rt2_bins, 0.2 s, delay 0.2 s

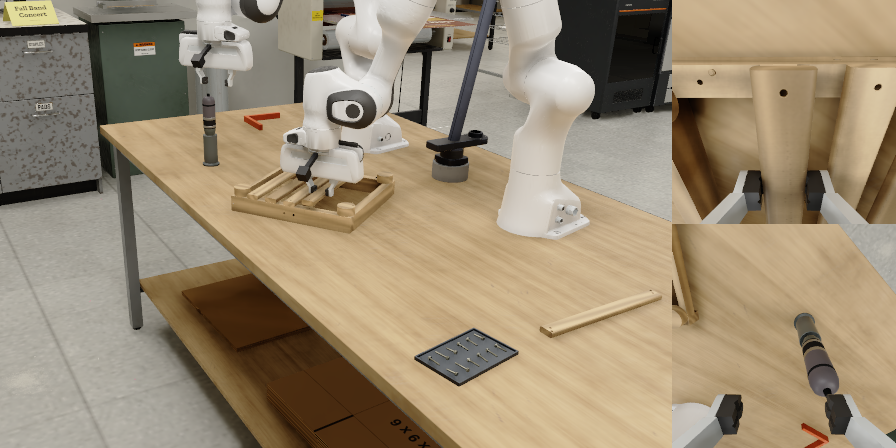R 540 -340 250, 0 0 -100, 64 -77 0, 58. L 458 79 65, 0 1 -100, 57 -82 -1, 28. Camera 1286 1488 658, -49 -79 -38, -86 52 3

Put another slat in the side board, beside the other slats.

0 128 128 128 128 128 128 71 128 128 127 128 128 128 255
